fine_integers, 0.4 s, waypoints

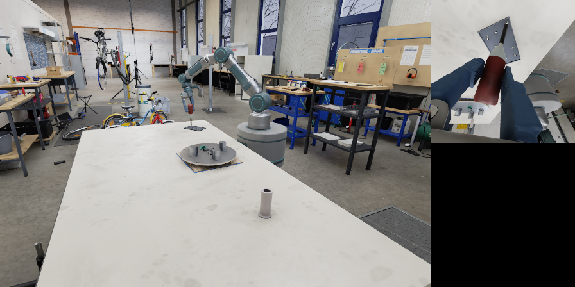R 376 -404 146, -13 34 -93, -99 0 14, 37. Base. Camera 941 1380 530, -37 -87 -33, -92 39 1
37619,-40408,14565,-20618,21100,5139,3689,0,0,0

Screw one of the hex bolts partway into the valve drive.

38007,-35187,11894,-25669,22746,2914,2746,-6,-11,-2
